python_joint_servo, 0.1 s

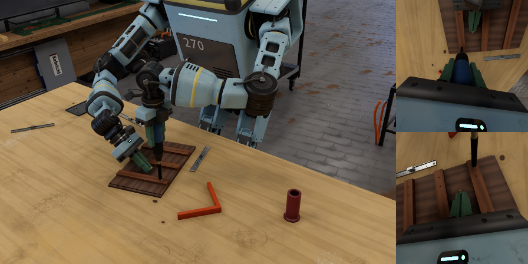R joints 70 17 -75 68 -81 58 -73, 472 33 25, -19 69 -70, 96 26 -1, 2. L joints 86 26 -71 95 71 -100 -26, 492 112 175, 0 0 -100, -100 0 0, 35. Torso joints 468. Base. Camera 1262 930 836, -66 -56 -50, -63 78 -3
right.servo_j([1.216, 0.293, -1.305, 1.185, -1.419, 1.013, -1.269])
right.gripper.move(0.002)
left.servo_j([1.506, 0.457, -1.240, 1.661, 1.232, -1.741, -0.455])
left.gripper.move(0.035)
torso.move(0.468)
base.move(0.000, 0.000, 0.000)

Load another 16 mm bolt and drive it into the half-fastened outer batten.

right.servo_j([1.214, 0.288, -1.309, 1.174, -1.425, 1.009, -1.270])
right.gripper.move(0.000)
left.servo_j([1.509, 0.457, -1.237, 1.659, 1.235, -1.745, -0.457])
left.gripper.move(0.000)
